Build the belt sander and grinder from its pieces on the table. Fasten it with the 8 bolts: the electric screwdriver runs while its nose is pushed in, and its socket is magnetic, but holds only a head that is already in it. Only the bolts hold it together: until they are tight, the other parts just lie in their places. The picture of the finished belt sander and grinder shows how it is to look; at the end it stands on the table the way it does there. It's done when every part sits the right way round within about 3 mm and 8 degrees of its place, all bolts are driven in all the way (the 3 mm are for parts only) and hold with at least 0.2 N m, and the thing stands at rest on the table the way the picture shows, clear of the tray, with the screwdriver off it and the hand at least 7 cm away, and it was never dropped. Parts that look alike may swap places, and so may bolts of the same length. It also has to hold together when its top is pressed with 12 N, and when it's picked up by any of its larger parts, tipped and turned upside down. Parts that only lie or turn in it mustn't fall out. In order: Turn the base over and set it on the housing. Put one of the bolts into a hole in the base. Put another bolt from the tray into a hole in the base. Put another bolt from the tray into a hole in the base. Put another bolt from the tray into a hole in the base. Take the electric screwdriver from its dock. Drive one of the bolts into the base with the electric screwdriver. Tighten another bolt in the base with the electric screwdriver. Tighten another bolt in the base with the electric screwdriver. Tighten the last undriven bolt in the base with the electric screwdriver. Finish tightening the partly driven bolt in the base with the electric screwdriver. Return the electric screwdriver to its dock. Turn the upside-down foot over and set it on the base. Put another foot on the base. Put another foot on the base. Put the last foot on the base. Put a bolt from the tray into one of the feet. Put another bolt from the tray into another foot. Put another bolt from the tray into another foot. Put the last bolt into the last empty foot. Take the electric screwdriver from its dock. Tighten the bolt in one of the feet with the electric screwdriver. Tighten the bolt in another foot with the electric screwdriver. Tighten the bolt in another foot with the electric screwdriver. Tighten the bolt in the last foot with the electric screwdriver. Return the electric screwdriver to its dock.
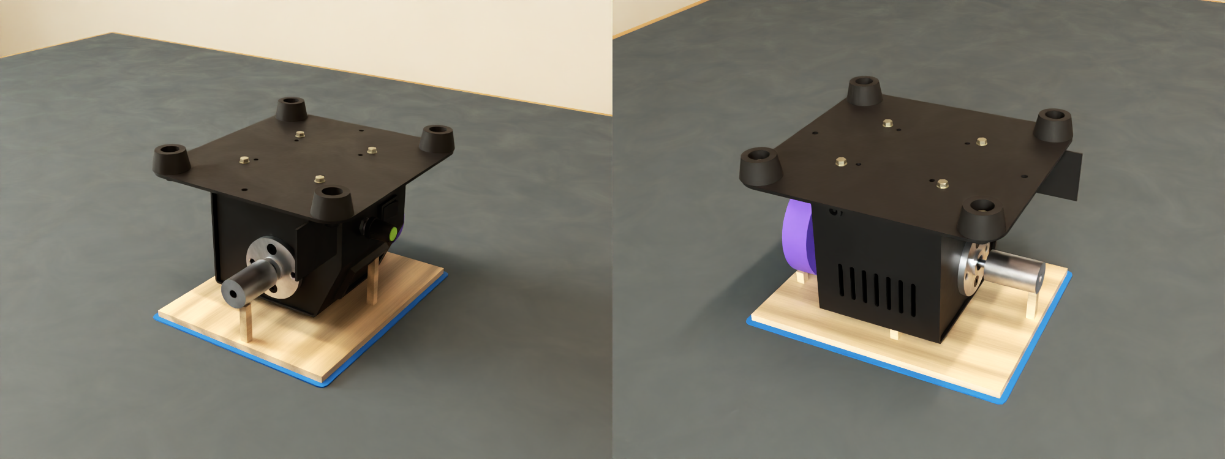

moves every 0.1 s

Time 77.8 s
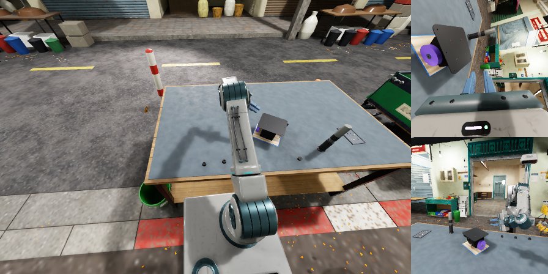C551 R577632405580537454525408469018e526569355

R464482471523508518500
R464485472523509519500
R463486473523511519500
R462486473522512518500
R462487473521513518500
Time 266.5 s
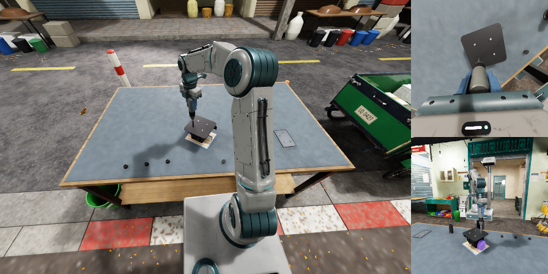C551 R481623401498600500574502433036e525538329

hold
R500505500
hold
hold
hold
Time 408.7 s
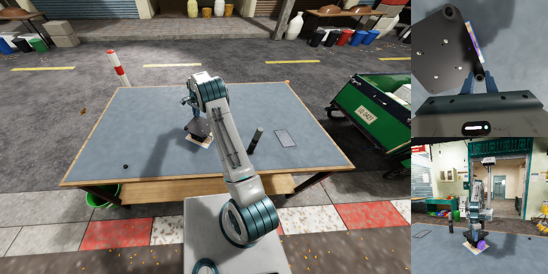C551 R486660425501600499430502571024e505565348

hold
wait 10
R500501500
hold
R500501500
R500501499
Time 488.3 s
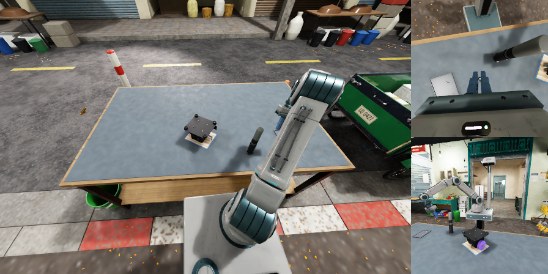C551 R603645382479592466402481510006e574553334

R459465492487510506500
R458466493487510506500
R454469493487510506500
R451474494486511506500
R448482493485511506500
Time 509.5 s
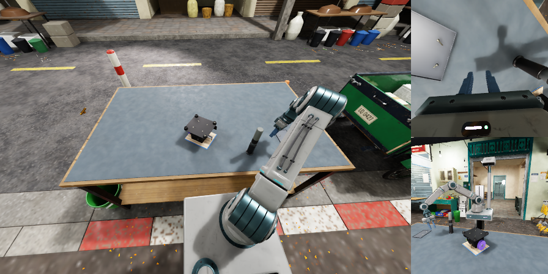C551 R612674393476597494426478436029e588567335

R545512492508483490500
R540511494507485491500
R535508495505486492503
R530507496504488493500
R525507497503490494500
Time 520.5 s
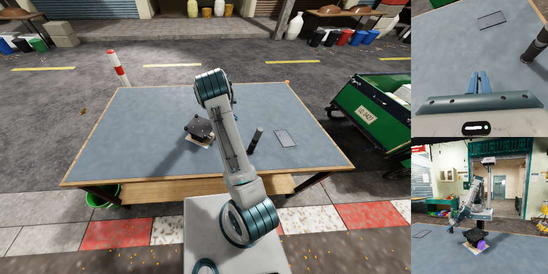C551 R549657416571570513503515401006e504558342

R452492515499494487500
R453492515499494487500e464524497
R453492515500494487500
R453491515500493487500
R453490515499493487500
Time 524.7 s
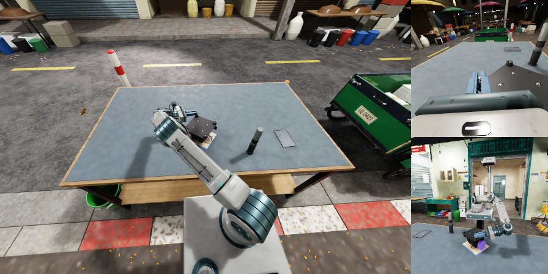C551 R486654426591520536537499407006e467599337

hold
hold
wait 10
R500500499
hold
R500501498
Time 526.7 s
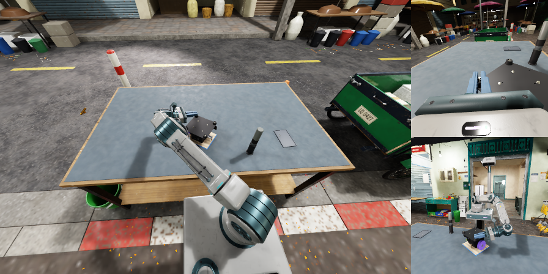C551 R486655426591520536537499407006e467600337

R500500500
hold
hold
hold
hold
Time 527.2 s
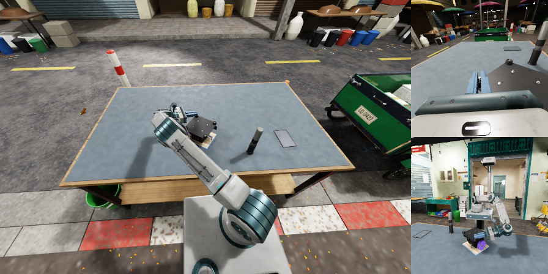C551 R486655426591520536537499407006e467600337

hold
hold
hold
hold
hold
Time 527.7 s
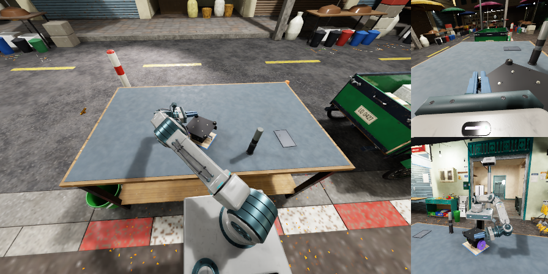C551 R486655426591520536537499407006e467600337

hold
hold
hold
hold
hold
R500500501
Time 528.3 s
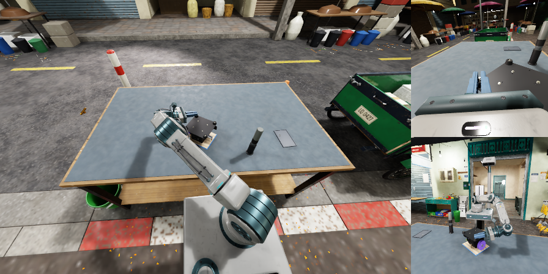C551 R486655426591520536537499407006e467600337

hold
R500501501
hold
hold
hold
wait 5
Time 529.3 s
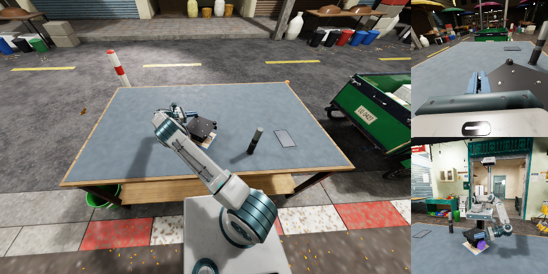C551 R486655426591519536537499407006e467601337

hold
hold
hold
hold
hold
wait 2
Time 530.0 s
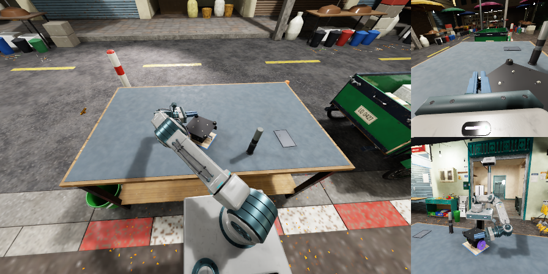C551 R486655426591519536537499407006e467601337

hold
hold
R500501500
hold
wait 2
R500500500
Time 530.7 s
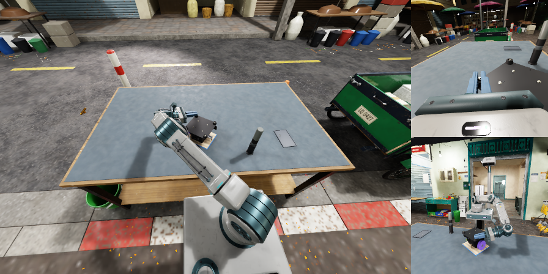C551 R486656426591520536537499407006e467601337

hold
hold
R500500500
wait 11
R500500500500500500515
R500500500500500500503
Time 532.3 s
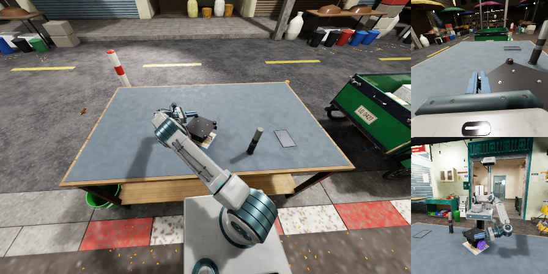C551 R486656426591520536537499407012e467601337

hold
hold
hold
hold
hold
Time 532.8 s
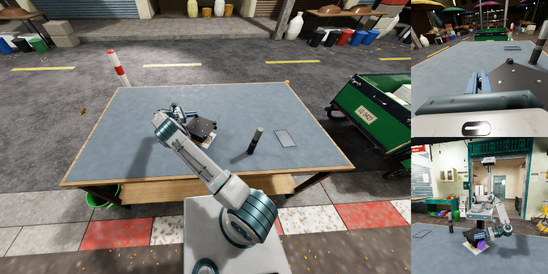C551 R486656426591520536537499407008e467601337

hold
hold
hold
hold
hold
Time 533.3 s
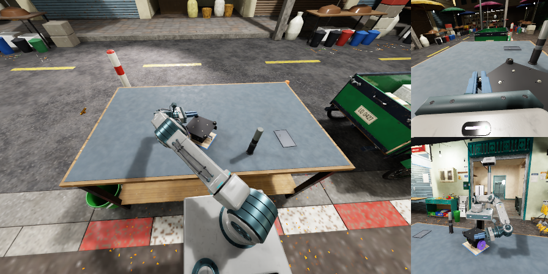C551 R486656426591520536537499407008e467601337

hold
hold
hold
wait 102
R500493500
R500484500
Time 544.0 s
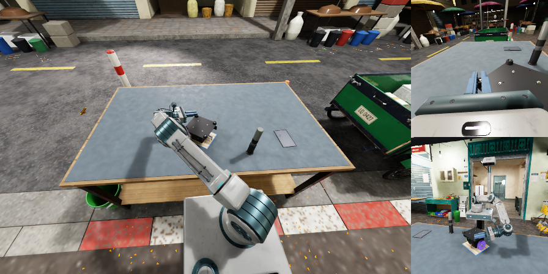C551 R486654426591520536537499407008e467600337

R506477499502502501500
R514476499503505503503
R529484497506510507500
R544495493509514510500
R551502490511516511500
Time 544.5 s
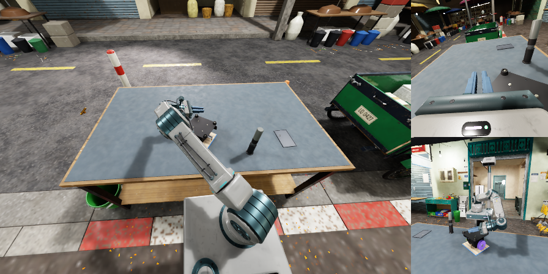C551 R500646424593527524521512403011e472589338

R551504490511517512503
R549506490511518512500
R548508491511518512500
R548507491511517512500
R550504491511517512504
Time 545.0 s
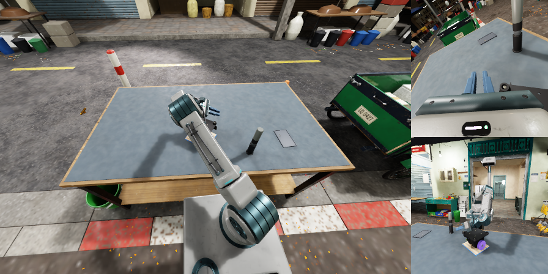C551 R526650419590544502486533407018e484579343

R550503491511517512500
R549505492511517512500
R548508493511517512500
R549510493511517512503
R550512492511517512500
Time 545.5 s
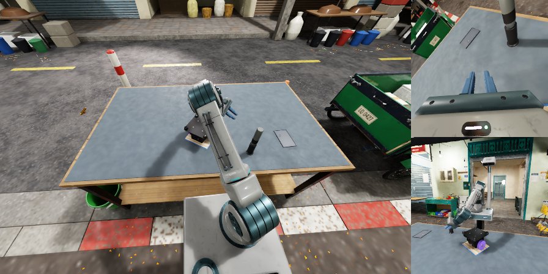C551 R552654415576564486450543425021e500570348

R550513492511517511500
R548514493511517511500
R547516493511516512503
R546516494511516512500
R545516495511517512500
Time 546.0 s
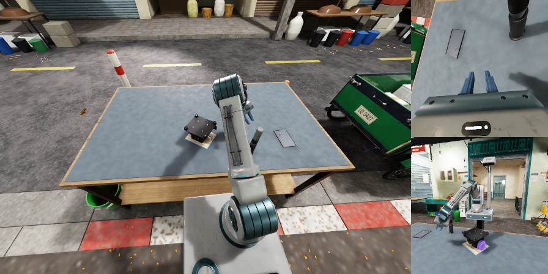C551 R578662412555581480422542454024e520566352

R545516495511517512500
R547516494511516511503
R547515494511516511500
R547515495511516512500
R546516496511516512500
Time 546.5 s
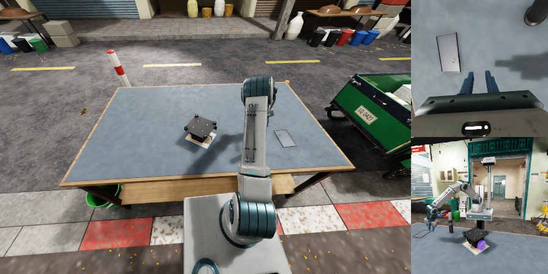C551 R602670409531594484405530488027e545567353

R546517495511516511503
R543517495510516510500
R540515495510515510500
R535512497509513509500
R531509498508511508500
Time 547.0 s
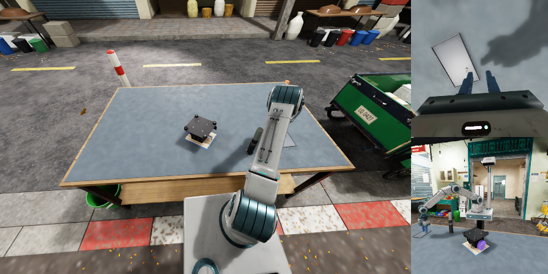C551 R623678407511599495402512518030e569573350

R526507499507509507500
R523507498506508506505
R517508498504506504500
R511508499503504503500
R505506499502502502497
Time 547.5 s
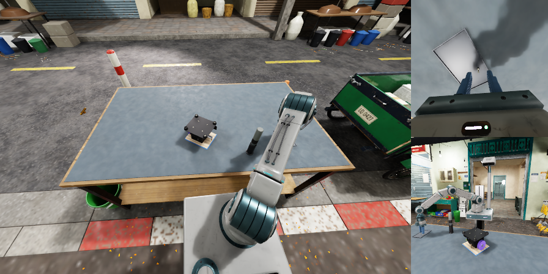C551 R633682406502600503404501529034e581579346

R503502499
hold
hold
hold
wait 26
R500500500500500500479
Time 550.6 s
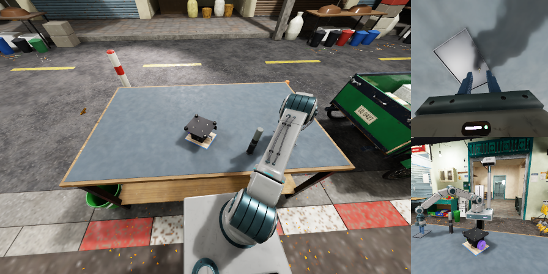C551 R633682406502600503404501530032e582579346

R500501500500501500500
R500504500
R500506500500502500500
R499506500500502500500
R500505500500502500500
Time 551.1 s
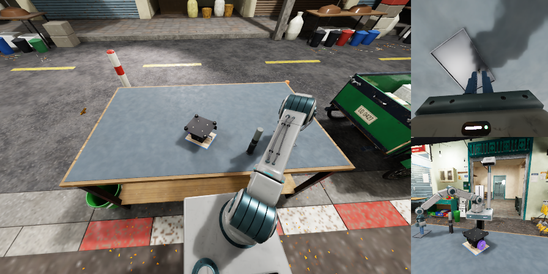C551 R633685406502600503405501532011e582580347

R500504500500502499500
R501504500
R500505500500501500500
R500505500
R499504500
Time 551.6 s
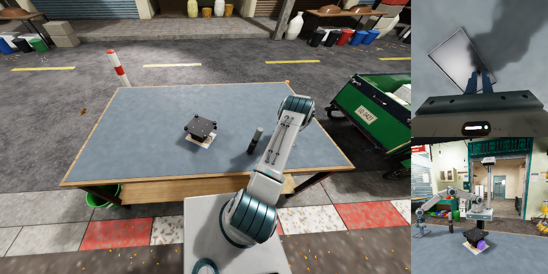C551 R633687406502600503406501534011e582582347

R499503500
R500503500
hold
R501501500
R500501500
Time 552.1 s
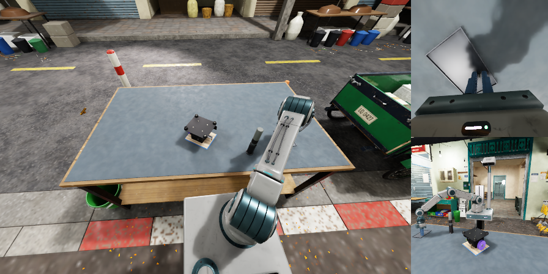C551 R633688406502600503406501534011e582583348

R500502500
hold
R500500500
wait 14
R500500501500500500489
hold
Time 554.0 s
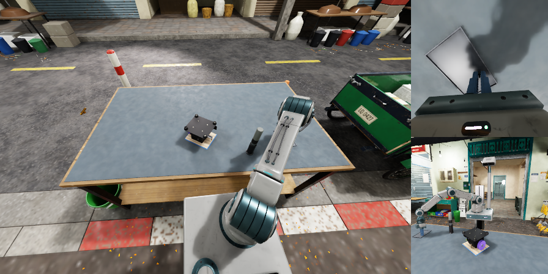C551 R633688406502600503406501534006e582583348

hold
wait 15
R502497500
R505492501
R506494502
R505502502
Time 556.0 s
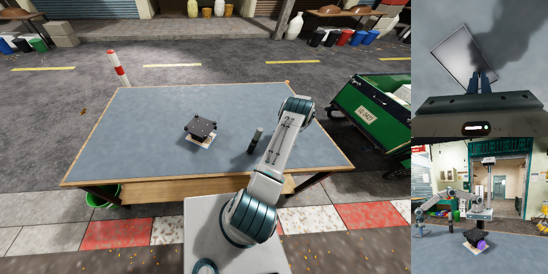C551 R635686407502600503406501534006e583583347

R503507501
hold
hold
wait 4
R500501500
R500501499
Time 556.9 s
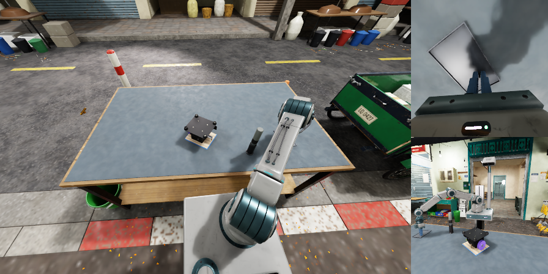C551 R636688407502600503406501534006e584585348

R500501499
R500501500
R500502500
hold
R500500500
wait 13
R500500500500500500514
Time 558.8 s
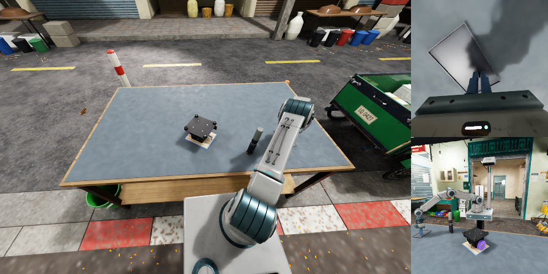C551 R636688407502600503406501534006e584585348

R500500499500500500505
hold
R500500500
hold
hold
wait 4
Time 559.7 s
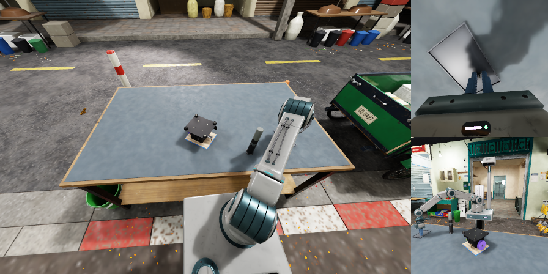C551 R636688407502600503406501534011e584585348

R500500500500500500505
R499497498
R497493494500500500512
R496491492
R497493492
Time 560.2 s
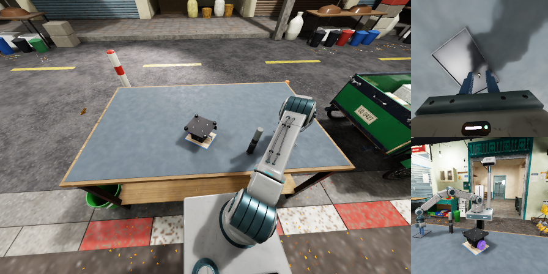C551 R635686405502600503406501534028e583582347

R498497495
hold
hold
hold
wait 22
R500500499500500500483
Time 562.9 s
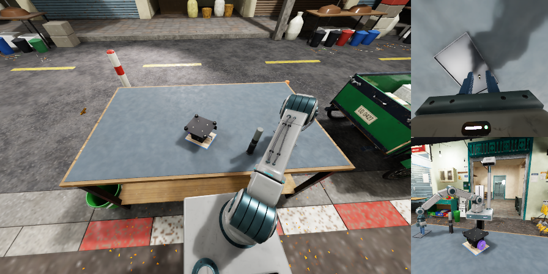C551 R634685403502600503406501534028e583580346

R501502499
R501504500500501500500
R501505500
R500504500
R500503500
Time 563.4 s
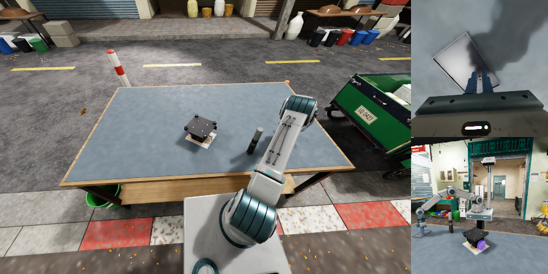C551 R634687403502600503406501535011e583581346

R500502500
R500502500
hold
R499501500
R500502500
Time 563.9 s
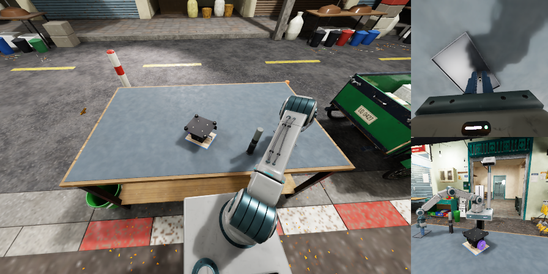C551 R634688403502600503406501535011e583582346

R500502500
R500500500
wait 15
R501500501
hold
R500500501
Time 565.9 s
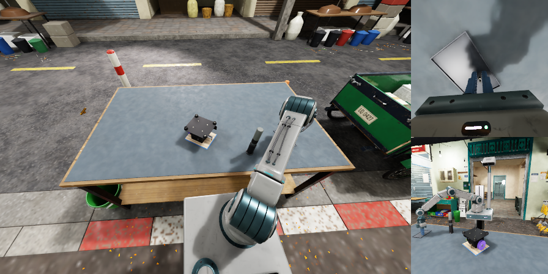C551 R634688404502600503406501535011e583582347

hold
hold
hold
hold
hold
hold
hold
hold
hold
hold
hold
R500500500500500500489
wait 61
R500495500
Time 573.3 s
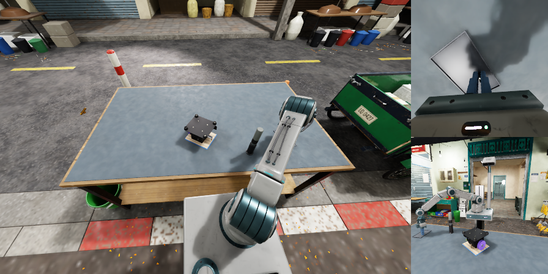C551 R634688404502600503406501535006e583582347

R499487501
R493480499498497500500
R483478496495492500500
R470481494492487499500
R459485492489482499500
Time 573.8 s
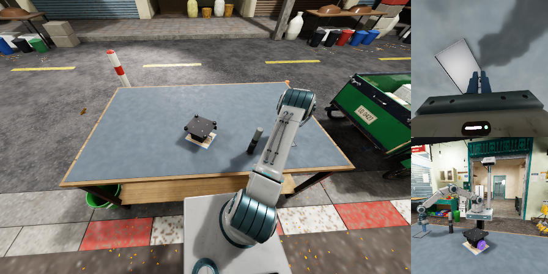C551 R625679402503600496402504521006e577574346

R453487492488480498500
R451486492487479498500
R451485492487479497500
R452485492487480497500
R453485493488480496500
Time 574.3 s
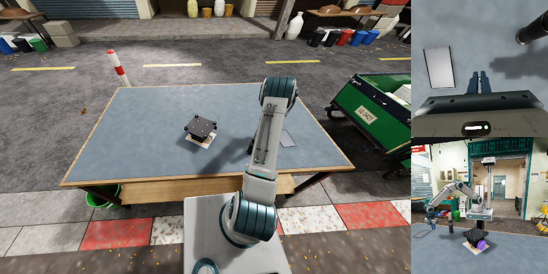C551 R600671398514596476402510482006e559565349

R453484493488479495500
R453485492488479494500
R453486492488480494500
R453487493488480494500
R452487493489480493500
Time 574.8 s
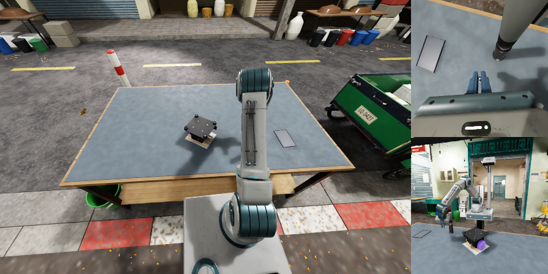C551 R575664394535587466417512445006e537558348

R453487493490479492500
R455486494490479491500
R456486494490480491500
R456487495491480490500
R456487496492480490500
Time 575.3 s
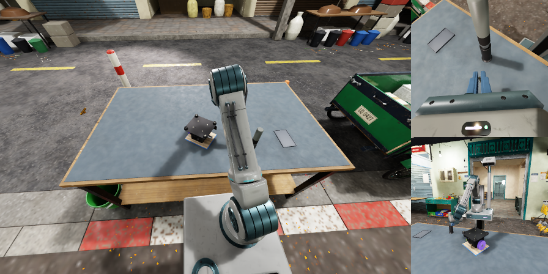C551 R551657391561573471446512417006e516554344

R455488496493480490500
R454487496493479489500
R453486495494479489500
R452487496495480488500
R452488498495480488500
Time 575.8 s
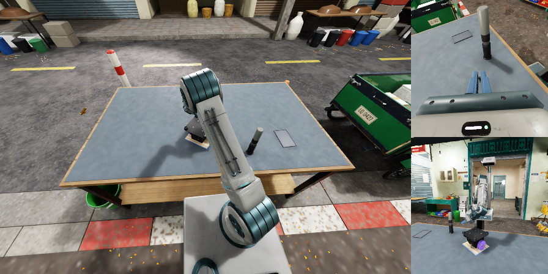C551 R526650389582556491483509402006e497554335

R450491499496479488500
R450493499497479488500
R451496498498479487500
R451499498499479487500
R451500497500480488500
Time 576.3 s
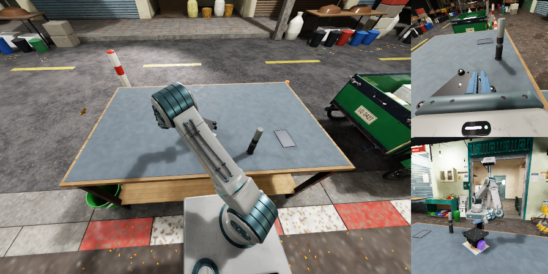C551 R500647388590537522523504403006e479559326

R453499497500481489500
R458498497500483490500
R464499497501484491500
R471502498502487493500
R477505498501490494500
